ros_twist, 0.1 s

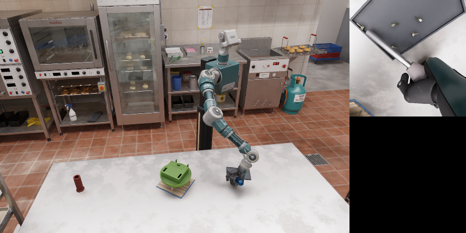R 534 -420 36, -42 -85 -33, 31 21 -93, 0, tips 35 62 103, 20 36 70, 5 34 70, -9 30 66, -21 29 65. Base. Camera 1192 -1247 1069, -71 50 -50, 59 81 -2

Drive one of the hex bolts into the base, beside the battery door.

twist: {linear: {x: -0.022, y: 0.001, z: -0.010}, angular: {x: 0.00, y: 0.00, z: 0.00}}
gripper: {position: 0.000}
thumb: {thumb_x: 0.000, thumb_y: 0.000, thumb_z: 0.000}
index: {index_x: 0.000, index_y: 0.000, index_z: 0.000}
middle: {middle_x: 0.000, middle_y: 0.000, middle_z: 0.000}
ring: {ring_x: 0.000, ring_y: 0.000, ring_z: 0.000}
little: {little_x: 0.000, little_y: 0.000, little_z: 0.000}
cmd_vel: {linear: {x: 0.000, y: 0.000}, angular: {z: 0.00}}
